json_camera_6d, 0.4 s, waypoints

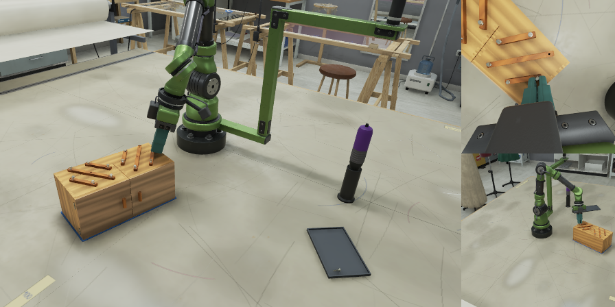R -188 -18 898, -34 83 44, -13 -51 85, 6. Camera 1348, 6 -86 -51
{"arm": {"position": [-0.188, -0.018, 0.898], "rotation": [-0.930, -0.232, -0.284, -0.133, -0.508, 0.851], "gripper": 0.006}}

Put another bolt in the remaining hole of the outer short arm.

{"arm": {"position": [-0.188, -0.017, 0.899], "rotation": [-0.930, -0.227, -0.291, -0.142, -0.508, 0.850], "gripper": 0.000}}
